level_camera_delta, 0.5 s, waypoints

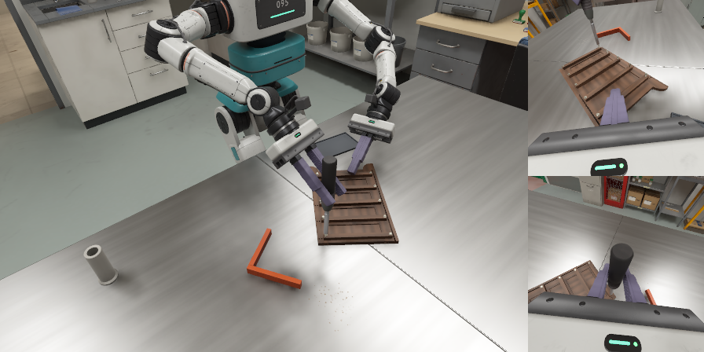R 111 530 560, 55 65 -53, -69 0 -72, 31. L 209 666 807, -49 57 -66, -80 0 60, 0. Base. Camera 703, -5 64 77, 100 8 0

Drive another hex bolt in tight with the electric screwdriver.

R500504500499500500469 L501511503501500499500 B500500500
